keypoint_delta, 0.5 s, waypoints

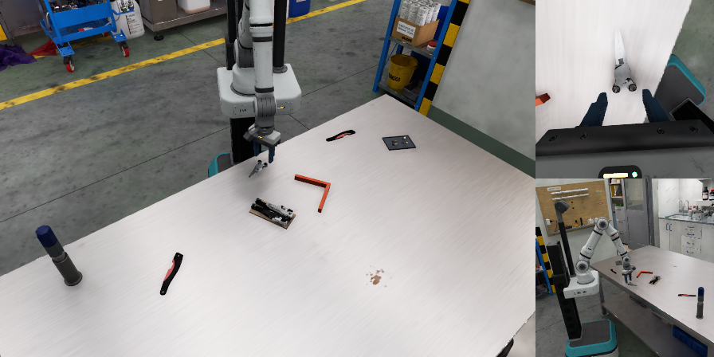R 3 940 1075, -1 100 0, -83 -1 56, 54. Base. Camera 979, 1 70 71, 100 -2 0

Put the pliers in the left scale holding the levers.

R499526498502500501500501499
